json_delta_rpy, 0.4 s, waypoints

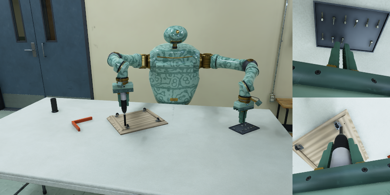R 653 -297 164, 0 1 -100, 27 -96 -1, 31. L 567 384 35, 0 0 -100, 47 -88 0, 9. Base. Camera 1825 -62 578, -95 -9 -30, -9 100 -2

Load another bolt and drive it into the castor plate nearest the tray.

{"right": {"position": {"x": 0.5, "y": 0.6, "z": -3.1}, "rotation": {"roll": -0.5, "pitch": -0.2, "yaw": 0.0}, "grip": 0.00}, "left": {"position": {"x": -0.1, "y": 0.1, "z": 0.1}, "grip": 0.09}}
